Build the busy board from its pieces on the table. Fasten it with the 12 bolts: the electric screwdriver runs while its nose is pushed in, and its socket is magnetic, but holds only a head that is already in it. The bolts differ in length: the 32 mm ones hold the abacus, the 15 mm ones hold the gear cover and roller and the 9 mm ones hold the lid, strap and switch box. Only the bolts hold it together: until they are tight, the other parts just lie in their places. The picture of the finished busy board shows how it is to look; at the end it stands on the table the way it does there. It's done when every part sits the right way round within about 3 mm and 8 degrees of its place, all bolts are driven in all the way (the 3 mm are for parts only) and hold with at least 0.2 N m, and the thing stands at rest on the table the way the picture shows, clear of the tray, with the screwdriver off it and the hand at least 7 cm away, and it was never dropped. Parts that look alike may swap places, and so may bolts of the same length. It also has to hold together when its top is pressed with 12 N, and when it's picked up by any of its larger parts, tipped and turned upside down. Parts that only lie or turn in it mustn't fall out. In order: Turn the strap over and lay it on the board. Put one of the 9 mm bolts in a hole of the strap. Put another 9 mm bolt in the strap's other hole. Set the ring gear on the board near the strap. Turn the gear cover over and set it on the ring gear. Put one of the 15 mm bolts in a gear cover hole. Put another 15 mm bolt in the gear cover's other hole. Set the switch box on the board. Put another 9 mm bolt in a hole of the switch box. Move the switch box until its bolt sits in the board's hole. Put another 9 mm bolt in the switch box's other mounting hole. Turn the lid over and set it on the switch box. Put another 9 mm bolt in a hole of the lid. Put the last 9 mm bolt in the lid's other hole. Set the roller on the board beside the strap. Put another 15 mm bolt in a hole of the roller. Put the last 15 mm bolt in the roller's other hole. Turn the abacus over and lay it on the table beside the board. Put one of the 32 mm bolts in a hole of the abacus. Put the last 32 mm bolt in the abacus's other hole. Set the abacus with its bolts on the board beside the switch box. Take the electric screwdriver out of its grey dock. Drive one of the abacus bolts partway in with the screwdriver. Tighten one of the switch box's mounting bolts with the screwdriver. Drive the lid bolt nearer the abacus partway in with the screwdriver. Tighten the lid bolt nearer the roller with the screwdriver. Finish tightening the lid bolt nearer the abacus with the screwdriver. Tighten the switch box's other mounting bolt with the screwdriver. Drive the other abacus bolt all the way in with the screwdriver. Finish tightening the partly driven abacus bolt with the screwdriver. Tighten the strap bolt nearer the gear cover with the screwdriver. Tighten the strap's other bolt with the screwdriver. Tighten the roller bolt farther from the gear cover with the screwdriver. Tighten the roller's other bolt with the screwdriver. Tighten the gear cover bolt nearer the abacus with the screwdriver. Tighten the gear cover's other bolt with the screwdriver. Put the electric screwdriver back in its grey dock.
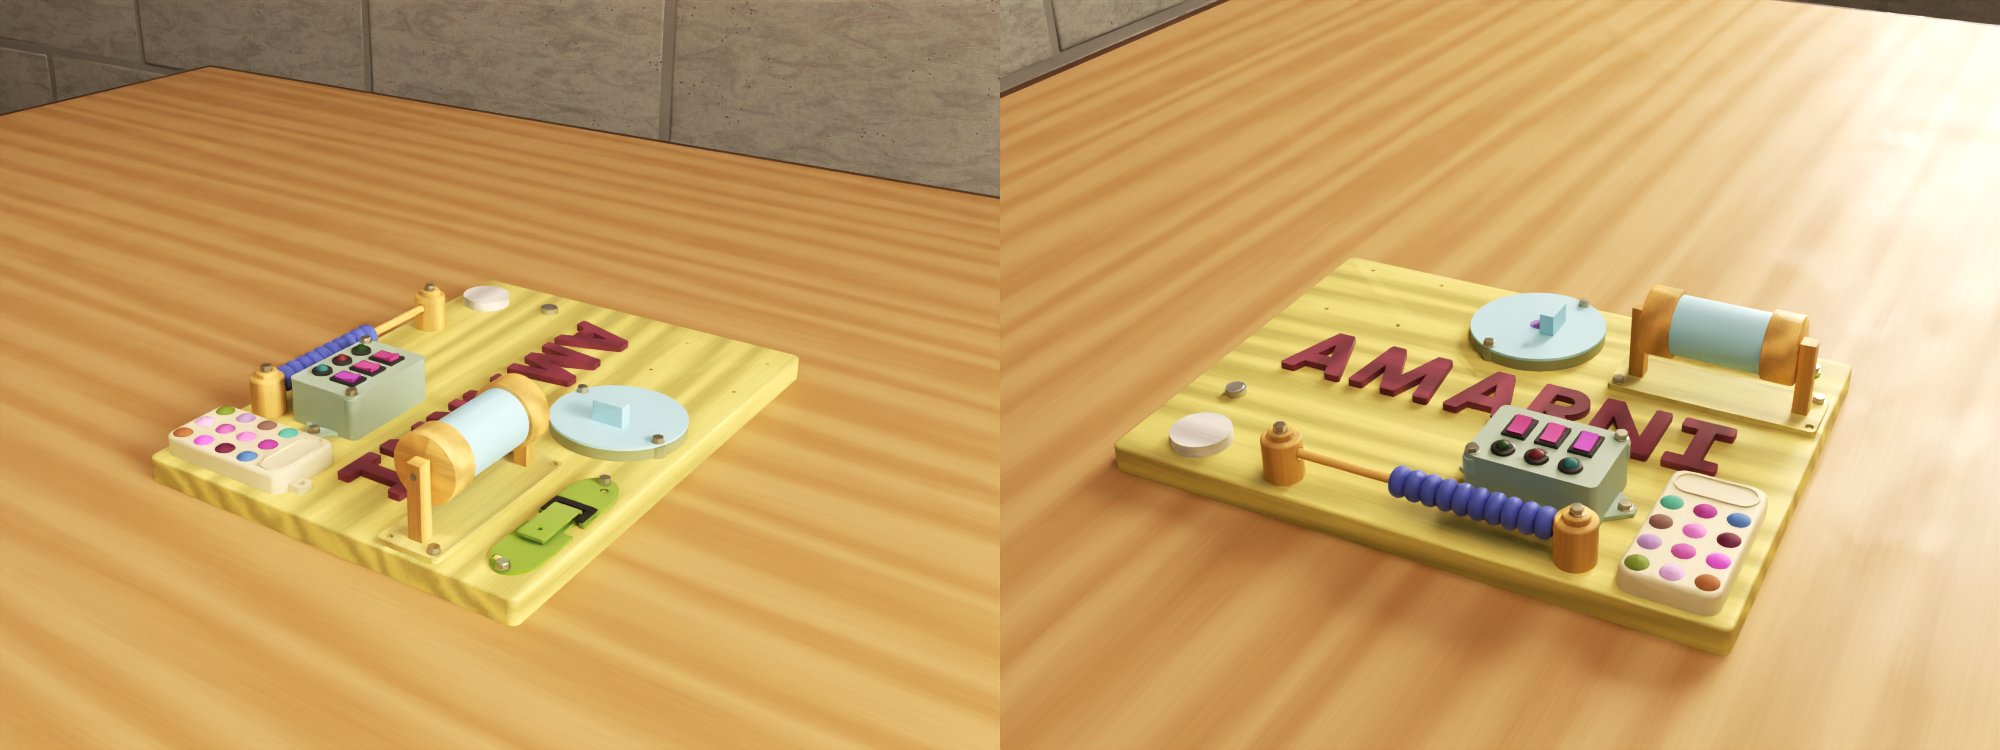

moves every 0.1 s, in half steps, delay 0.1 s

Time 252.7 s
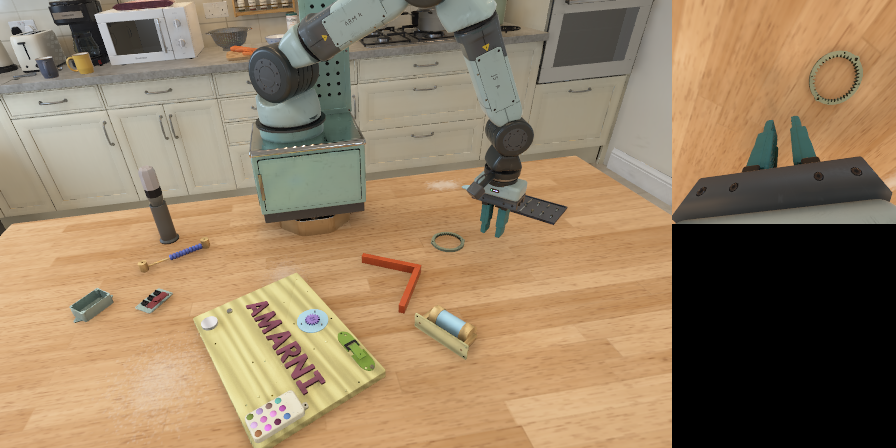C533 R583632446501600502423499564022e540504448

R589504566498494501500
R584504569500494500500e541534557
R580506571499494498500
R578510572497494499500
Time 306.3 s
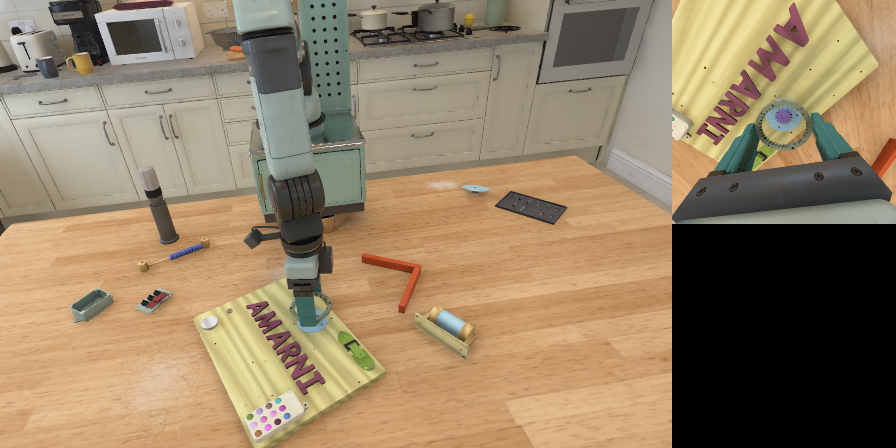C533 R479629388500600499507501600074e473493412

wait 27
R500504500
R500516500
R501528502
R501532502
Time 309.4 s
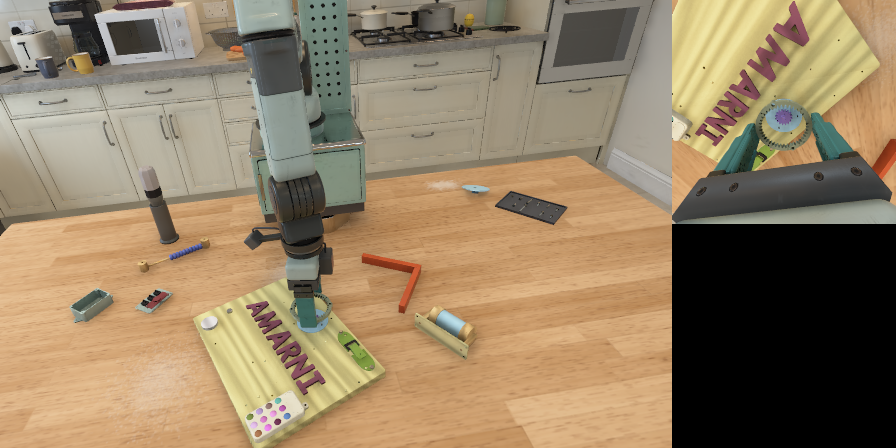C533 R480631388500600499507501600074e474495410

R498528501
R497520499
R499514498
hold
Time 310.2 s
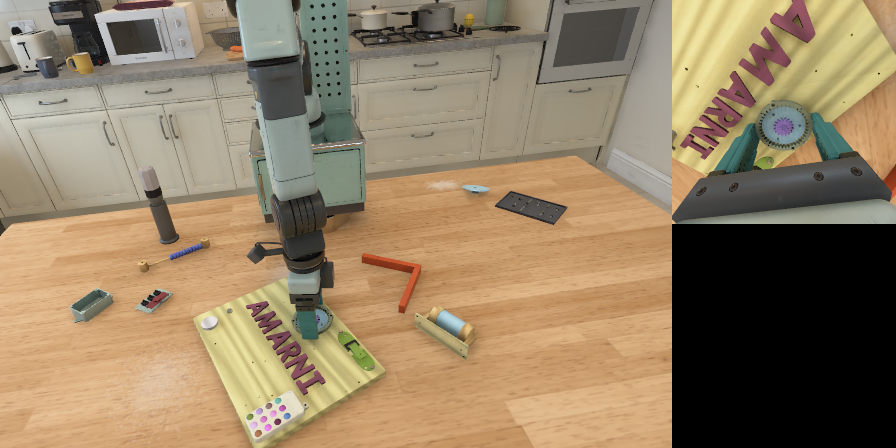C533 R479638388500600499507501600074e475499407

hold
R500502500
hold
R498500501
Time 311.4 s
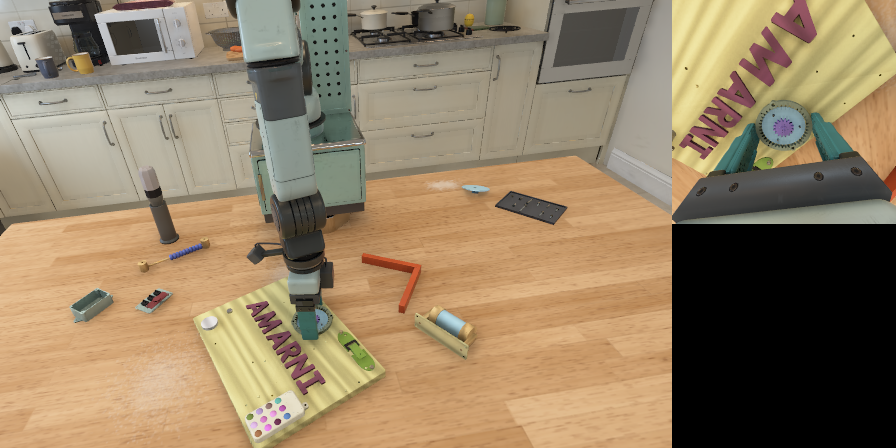C533 R479638388500600499506501600074e474500407

hold
hold
hold
hold
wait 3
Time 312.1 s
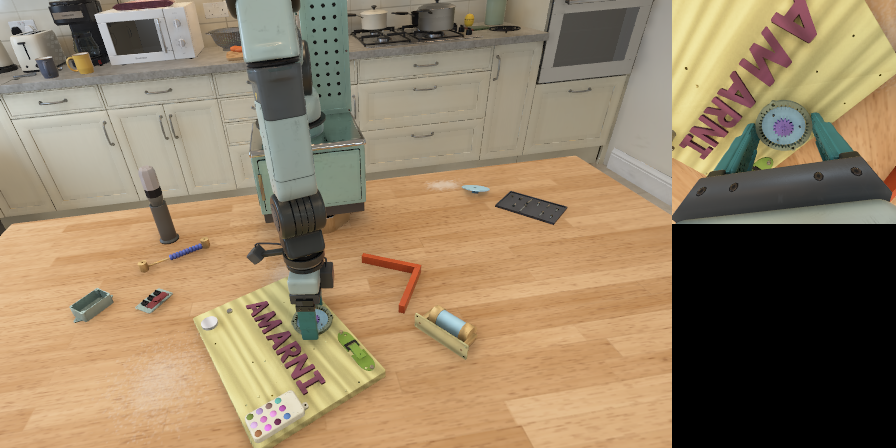C533 R479638388500600499506501600074e474500407

hold
hold
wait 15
R499502503500502500514
R499502503500502500507
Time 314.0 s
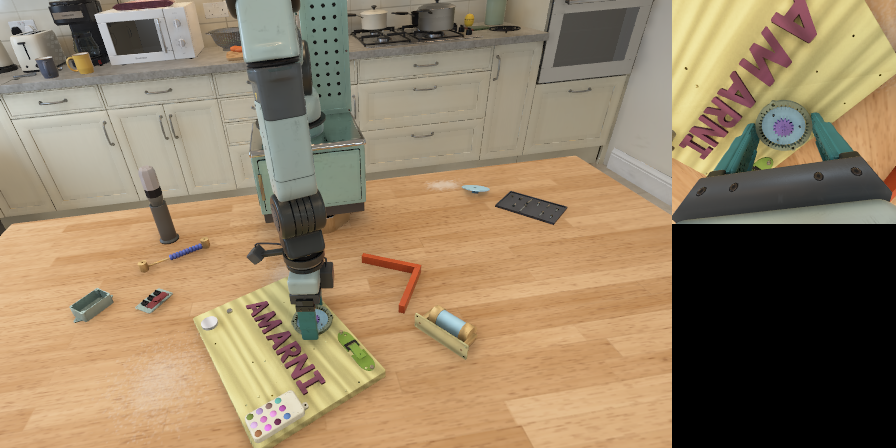C533 R479638388500600499506501600074e474500407

hold
hold
hold
hold
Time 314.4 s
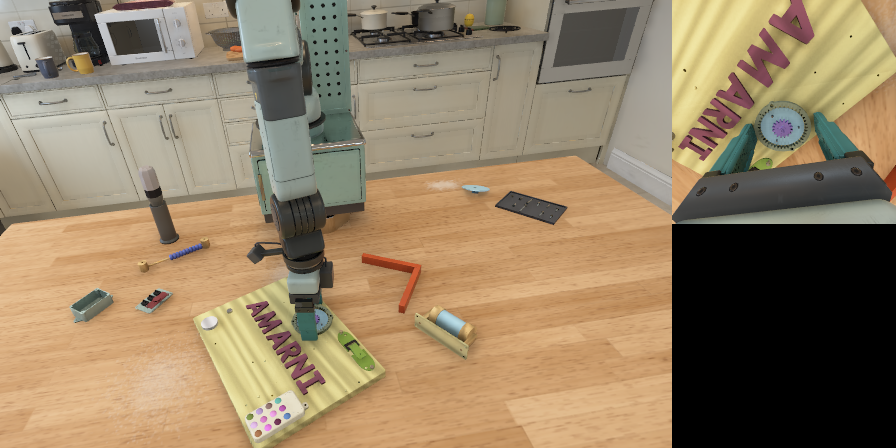C533 R479638388500600499507501600080e474500407

hold
hold
hold
hold
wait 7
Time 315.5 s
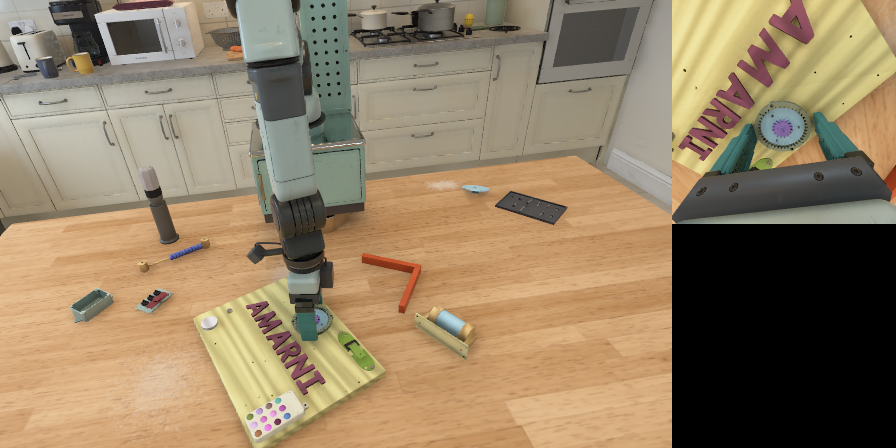C533 R479638388500600499507501600080e474500407

hold
hold
hold
hold
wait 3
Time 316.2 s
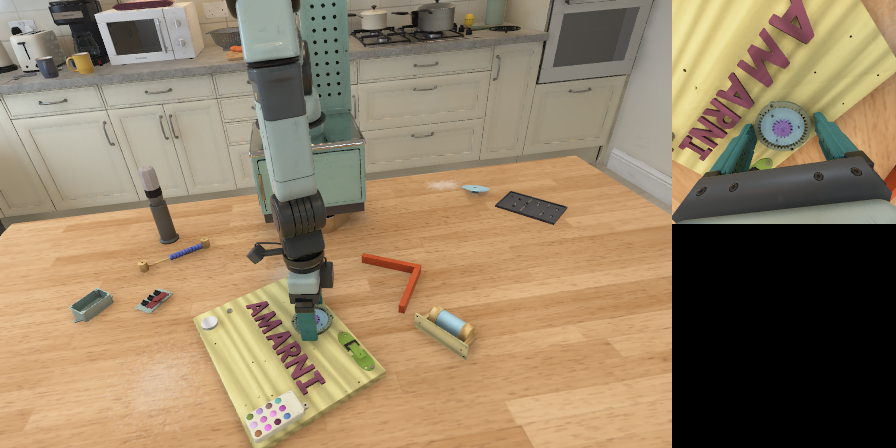C533 R479638388500600499507501600080e474500407

hold
hold
hold
hold
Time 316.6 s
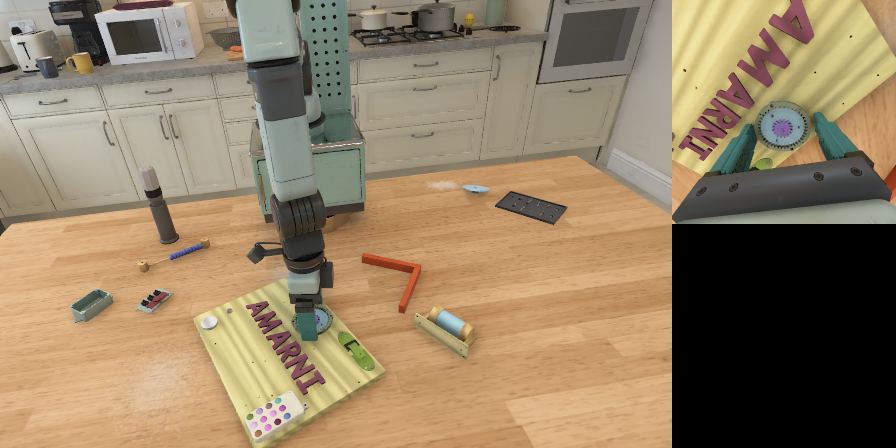C533 R479638388500600499507501600081e474500407

hold
hold
hold
hold
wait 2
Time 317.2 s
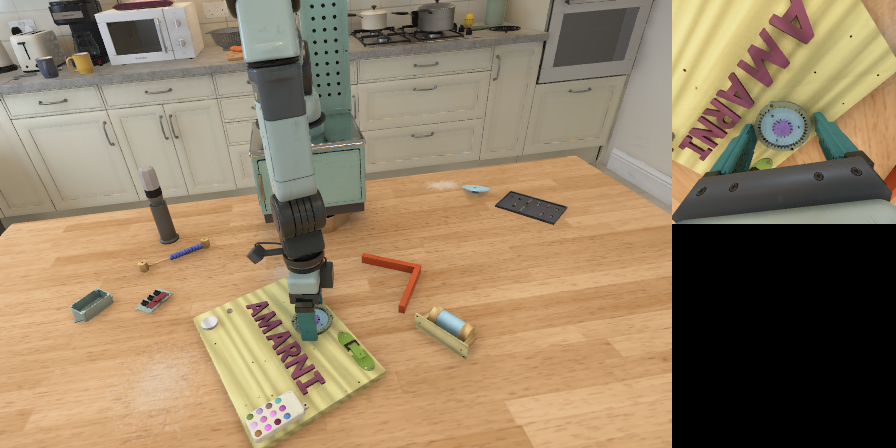C533 R479638388500600499507501600081e474500407

hold
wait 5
R502492499
R504480500500498500500
R525470500499494498500
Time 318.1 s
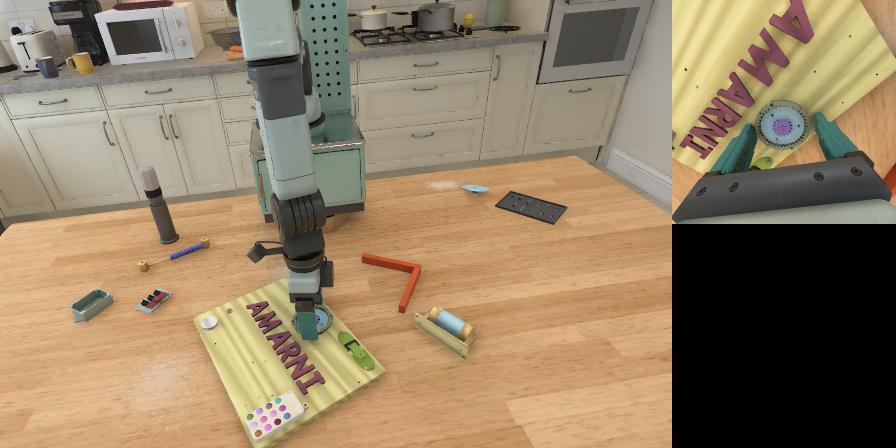C533 R480636388500600499506501600081e474498408

R553470502499488498505
R580476506499482498500
R597488513501478497504
R603494521500476496500
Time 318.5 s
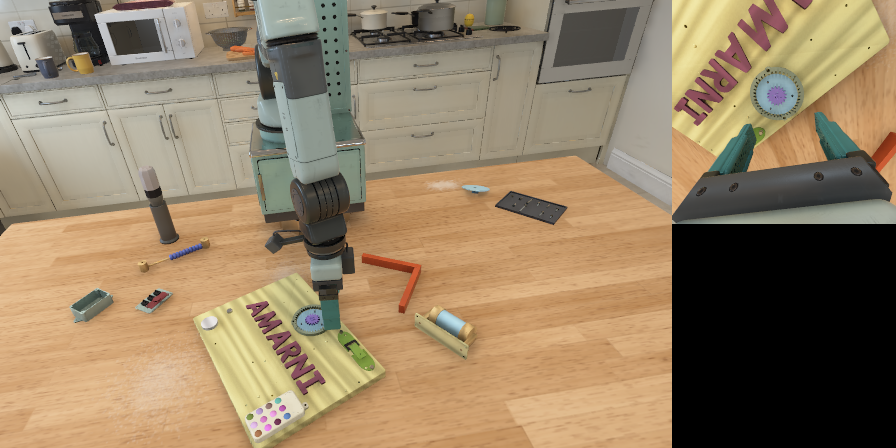C533 R494631390502600499495501600086e482494412

R605494529500476496500
R600490536500476496500
R599488543500476496504
R594490550500476496500
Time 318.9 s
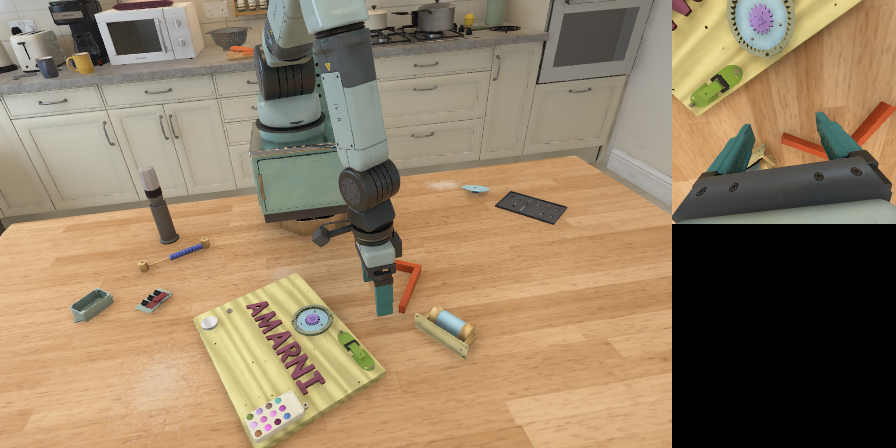C533 R515630397505600499478502597088e495493416

R592490556500476496503
R591492563500476496500
R588496565501476497500
R585500573503476496500
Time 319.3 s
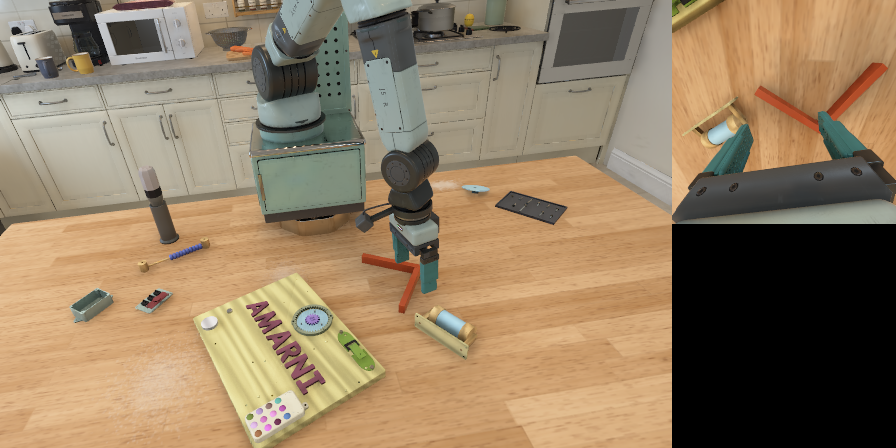C533 R534628409508600500461503592091e508492423

R577500575503476496503
R574500581503476496500
R571500585503476496500
R564502584503476496500
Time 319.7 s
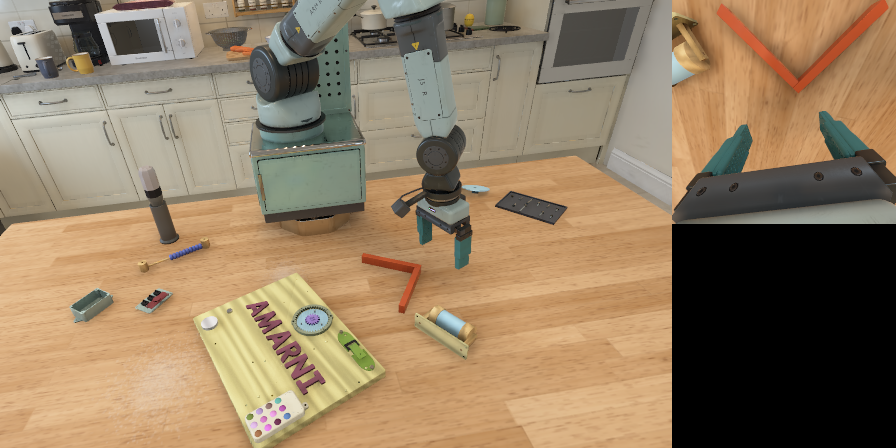C533 R549628425510599504446502584094e518492431

R562504585503476496500
R560504584503478496500
R556504586503478496500
R553504589504476498500
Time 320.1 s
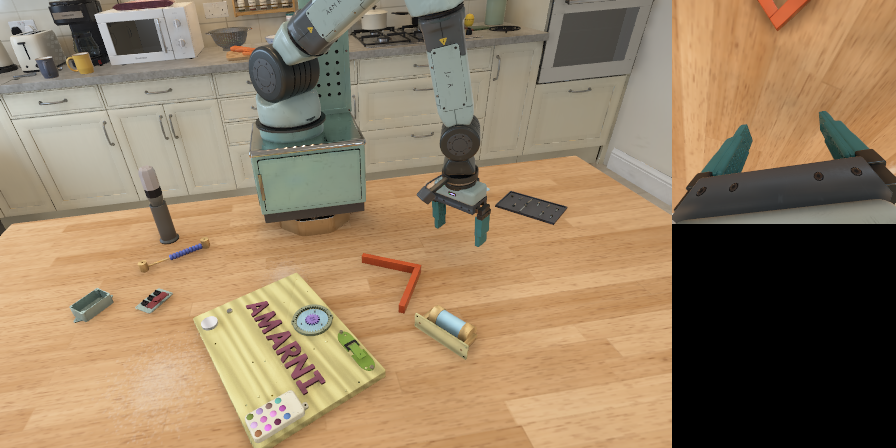C533 R562629443511599507433502574094e528494441

R553504589504476498500
R550502591504478498500
R548502597504478498500
R545504598504478498500
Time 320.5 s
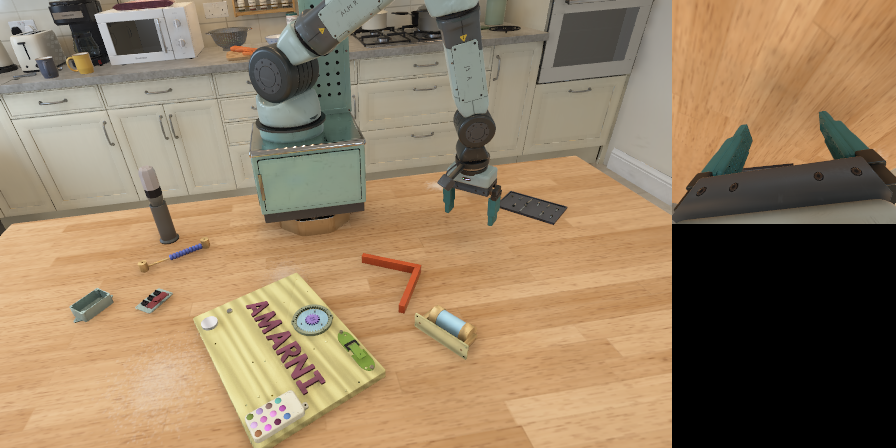C533 R572629462510599511422501562094e536496451

R541504600504478498500
R538504600504478498500
R541504596504478498500e531514558
R542504598504480498500
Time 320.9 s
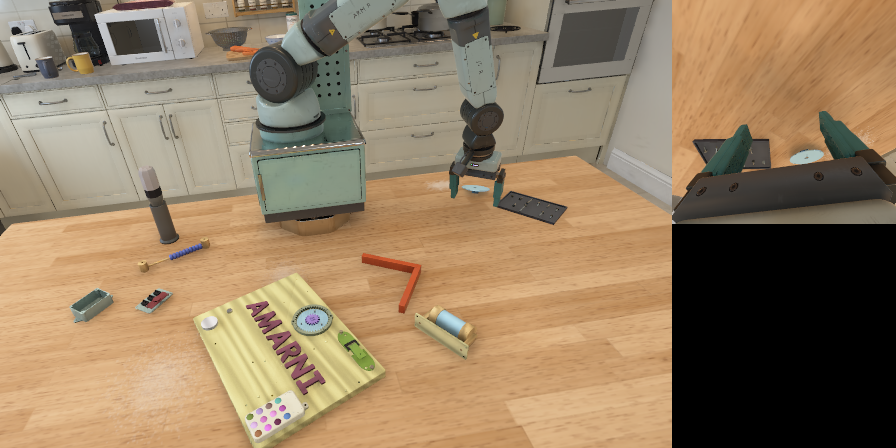C533 R581630483509598515413501549094e543499462

R536500594504480498500
R529500586502482499500
R525502582502484499500
R518502565503488501500
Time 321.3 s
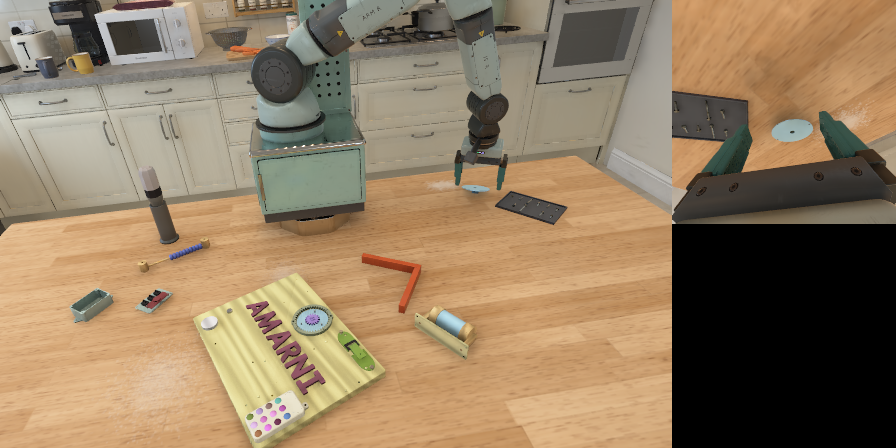C533 R587631501508598518407501537094e547502473

R512500545
R508498523502496499500
hold
hold
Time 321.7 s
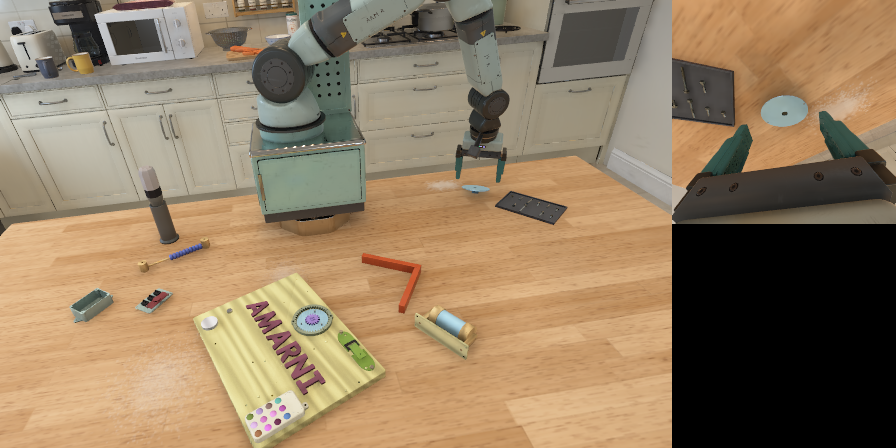C533 R589631507507598519406500533094e548503476

hold
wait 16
R500500500500500500495
R498506501
R497516504500500500493
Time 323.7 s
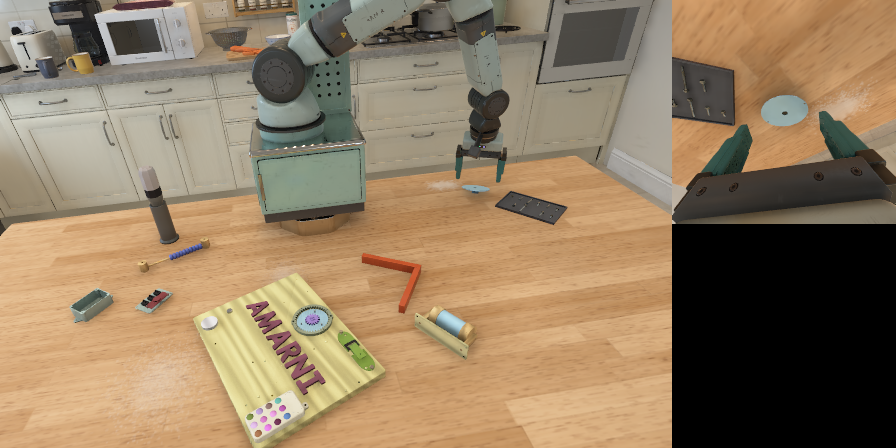C533 R589631507507598519406500533089e548503476

R498524505
R502526508
R504524507
R500520504
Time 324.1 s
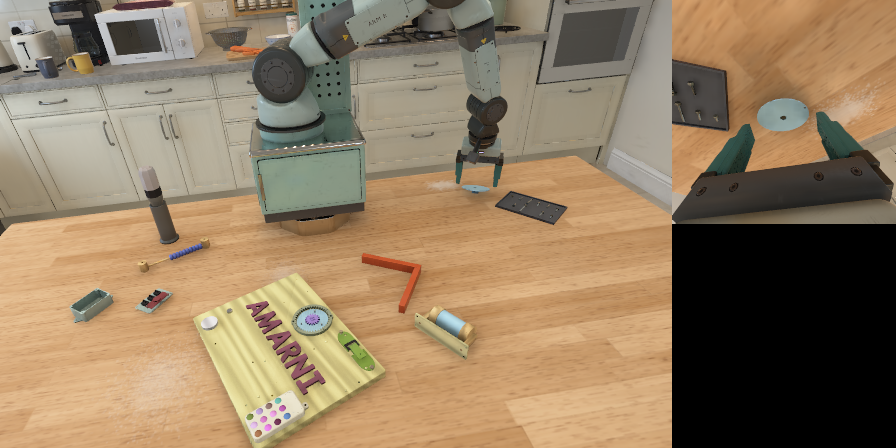C533 R589636509507598519406500533087e551507478

R499518503
R501514502
R500512500
hold
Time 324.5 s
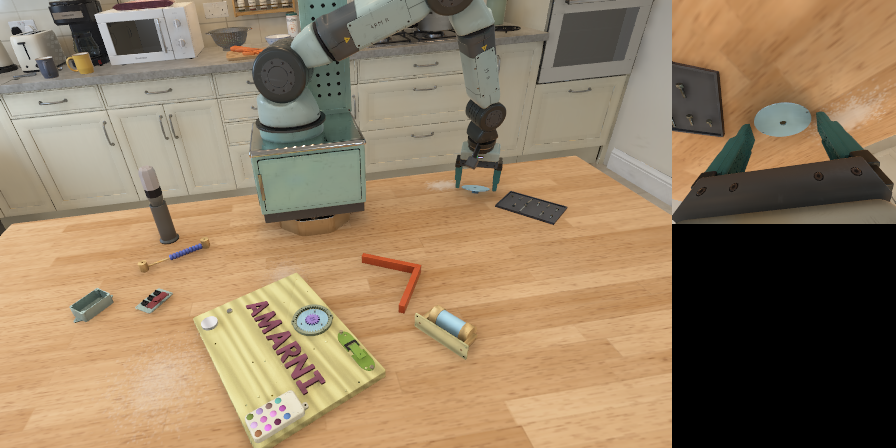C533 R589639509507598519406500533087e552510478

hold
R501498502502500499485
hold
R500500500
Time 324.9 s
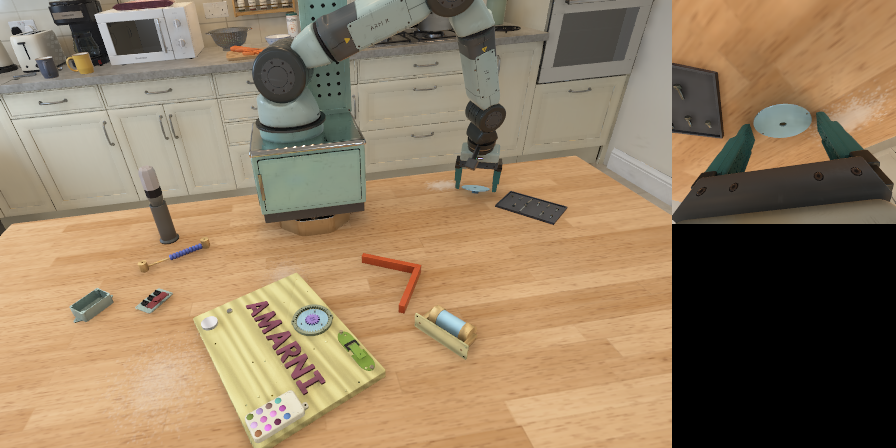C533 R589639509507598520406500533086e552510478

hold
hold
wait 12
R500496500
R500484500
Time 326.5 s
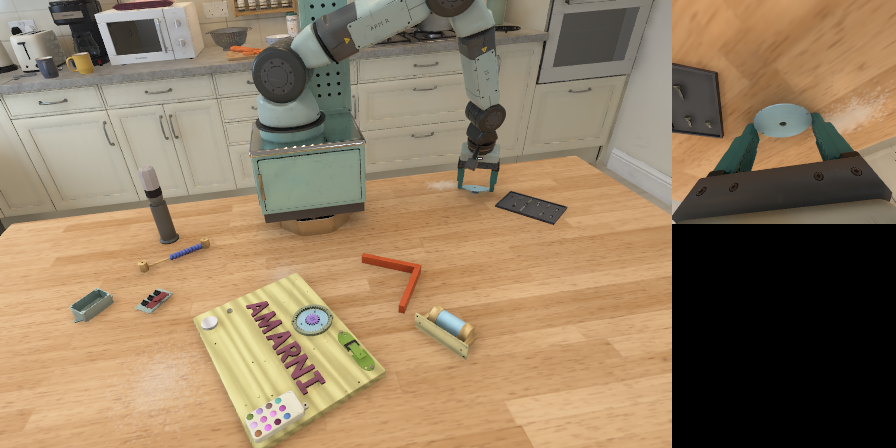C533 R589639509507598520406500533074e552510477

R495470496496502502500
R484462479488504504500
R474466459481508507500
R467480445473510509500
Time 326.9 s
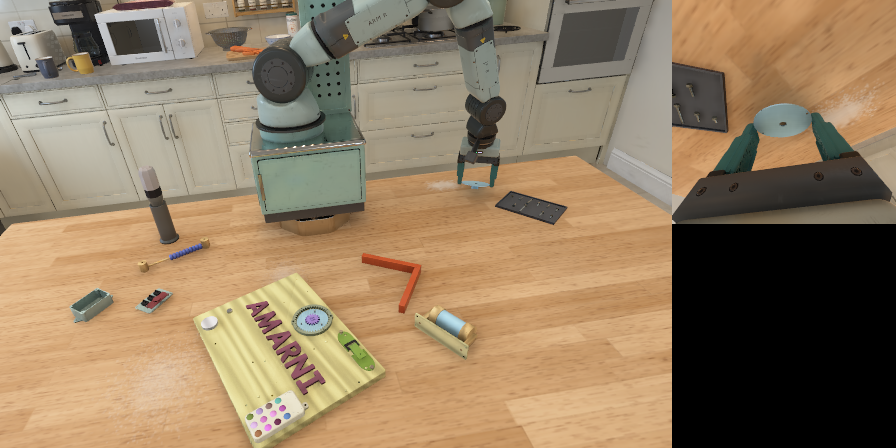C533 R587633506506599515406501535074e548502481

R464492435468512512500
R461498430464514514500
R462496427465514516500
R458496429468514517500
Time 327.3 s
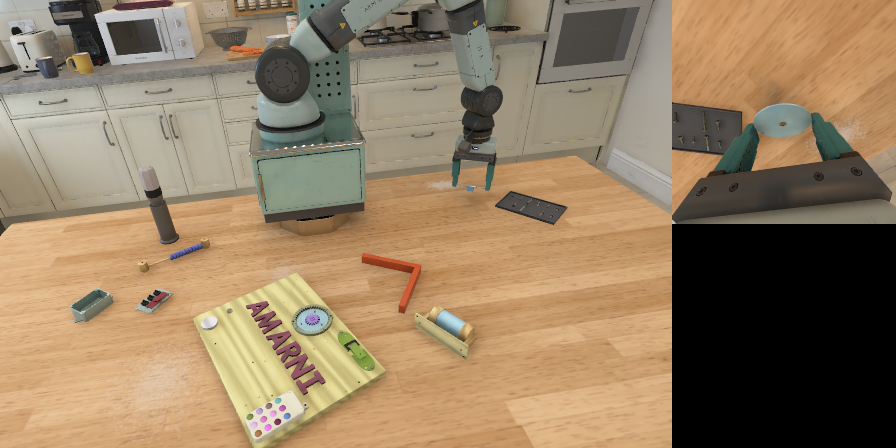C533 R580631493498600493410501544074e546499493

R459496431468514517500
R459498434468516517500
R457498435469516518500
R456496433470516520500
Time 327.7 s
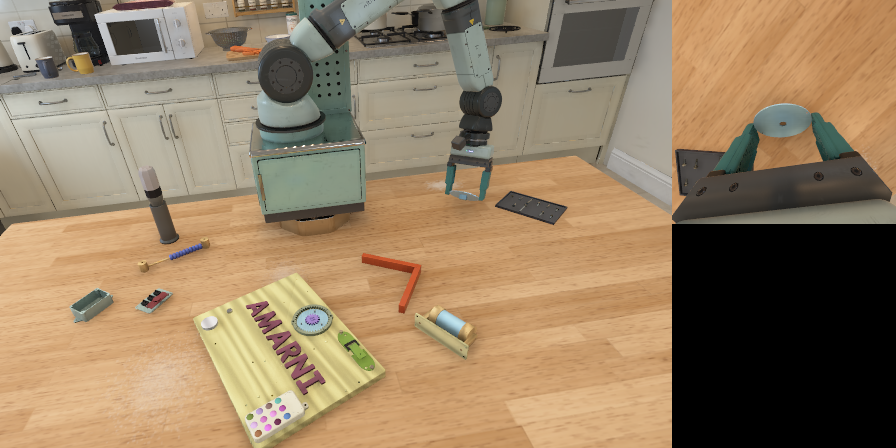C533 R571630479484595472415502553074e547501501

R458496436470516520500
R459494435471518522500
R460494437473518521500
R460496437474518523500e518542509
